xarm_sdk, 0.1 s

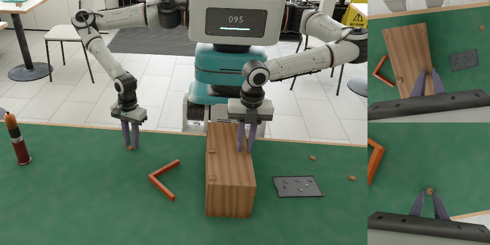R 301 -358 17, 0 0 -100, -35 -94 0, 27. L 440 51 151, 1 0 -100, -5 100 0, 20. Base. Camera 1275 -68 813, -82 -8 -57, -10 99 1
right.set_servo_cartesian([300.5, -357.9, 16.9, -179.8, 0.0, -20.5])
right.set_gripper_position(183)
left.set_servo_cartesian([439.9, 50.9, 150.9, 180.0, 0.3, -177.4])
left.set_gripper_position(130)
base.move(0.0, 0.0, 0.0)

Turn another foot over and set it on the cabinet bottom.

right.set_servo_cartesian([300.5, -357.9, 13.9, -179.8, 0.0, -20.5])
left.set_servo_cartesian([439.3, 51.6, 148.9, 179.9, 0.1, -177.3])
left.set_gripper_position(66)
base.move(-0.2, 0.0, 0.0)
